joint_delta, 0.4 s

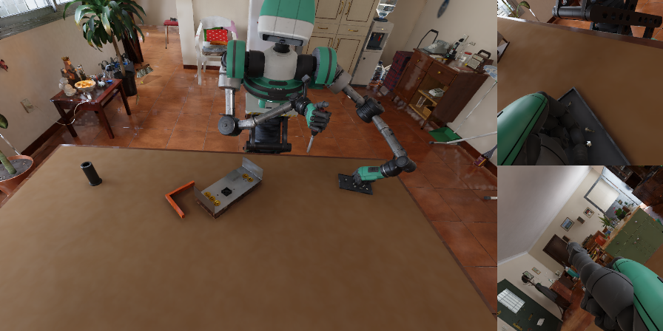R joints 44 4 -63 118 140 65 -37, 476 165 1128, 56 82 8, 82 -57 11, 0, tips 67 94 80, 22 38 71, 5 32 59, -11 31 59, -28 40 70. L joints 44 55 -37 65 94 -103 -111, 425 409 766, -11 5 -99, 38 93 1, 0, tips 18 -38 106, 19 -52 108, 7 -44 70, -10 -40 62, -21 -40 56. Torso joints 229. Base. Camera 1157 -175 1515, -74 5 -68, 1 100 7

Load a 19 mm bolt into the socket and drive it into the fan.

R501500500501503502496500t497502500i500501496m500502497r500502497l500501498 L504504503505503493506500t500500500i500500500m500500500r500500501l500500501 B500500500
